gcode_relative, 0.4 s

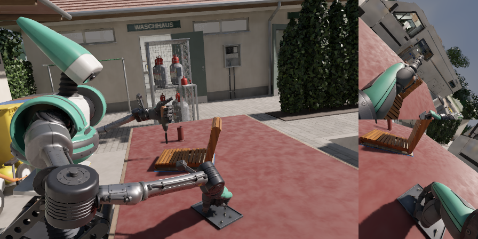R 511 -233 6, -23 21 -95, 67 74 0, 0, tips 18 40 106, 19 53 107, 7 44 63, -10 42 57, -21 41 51. L 447 246 257, 26 -96 8, -96 -27 -3, 0, tips 68 -95 79, 22 -49 82, 5 -45 80, -11 -40 78, -29 -47 77. Base. Camera 361 -936 481, 11 97 -22, 99 -14 -9

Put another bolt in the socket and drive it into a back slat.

T1 G91 G1 X-0.3 Y-0.7 Z7.9
T1 M100 (middle) 0.0 0.7 -1.0
T1 M100 (ring) -0.9 0.6 -0.2
T2 G91 G1 X0.0 Y0.0 Z0.0 A0.0 B0.0 C0.0 S0.2
